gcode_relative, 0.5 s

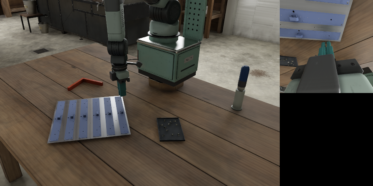R 310 -11 55, -5 3 -100, -36 -93 -1, 6. Camera 975 748 609, -63 -61 -48, -70 72 0

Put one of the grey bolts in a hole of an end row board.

G91 G1 X-0.1 Y-12.3 Z-20.2 A-0.9 B-2.0 C0.2 S0.3
